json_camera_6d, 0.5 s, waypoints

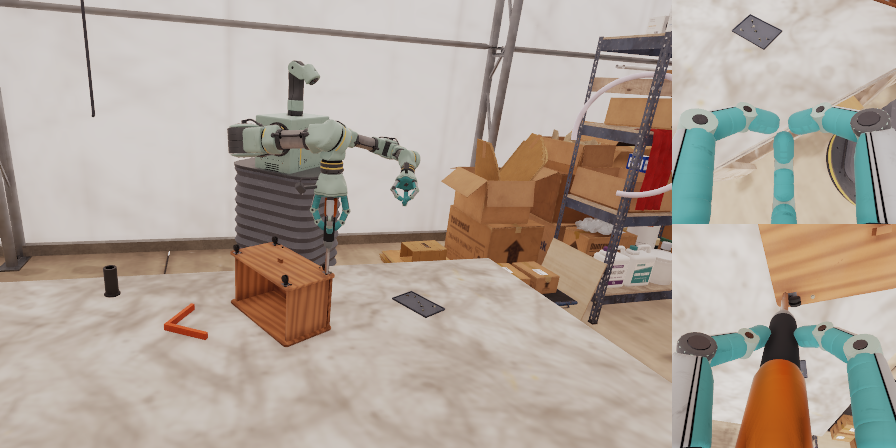R -17 8 1226, -4 95 30, 1 -30 95, 21, tips 0 -21 144, 16 9 143, -14 9 143. L 272 -89 1823, -18 80 -57, -91 -35 -20, 10, tips 0 13 132, 11 -7 133, -11 -7 133. Base. Camera 705, 6 -95 -31
{"right": {"position": [-0.017, 0.008, 1.226], "rotation": [-0.999, -0.037, 0.000, 0.011, -0.298, 0.955], "gripper": 0.021, "thumb": [0.000, -0.021, 0.144], "index": [0.016, 0.009, 0.143], "middle": [-0.014, 0.009, 0.143]}, "left": {"position": [0.272, -0.089, 1.823], "rotation": [0.364, -0.488, -0.793, -0.913, -0.354, -0.201], "gripper": 0.010, "thumb": [0.000, 0.013, 0.132], "index": [0.011, -0.007, 0.133], "middle": [-0.011, -0.007, 0.133]}, "base": [0.000, 0.000, 0.000]}

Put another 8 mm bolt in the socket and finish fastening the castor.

{"right": {"position": [-0.021, 0.028, 1.231], "rotation": [-0.999, -0.052, -0.005, 0.010, -0.302, 0.953], "gripper": 0.008, "thumb": [0.000, -0.022, 0.144], "index": [0.015, 0.009, 0.144], "middle": [-0.014, 0.008, 0.143]}, "left": {"position": [0.273, -0.089, 1.824], "rotation": [0.365, -0.488, -0.793, -0.913, -0.356, -0.201], "gripper": 0.010, "thumb": [0.000, 0.013, 0.132], "index": [0.012, -0.007, 0.132], "middle": [-0.011, -0.007, 0.132]}, "base": [0.000, 0.000, 0.000]}
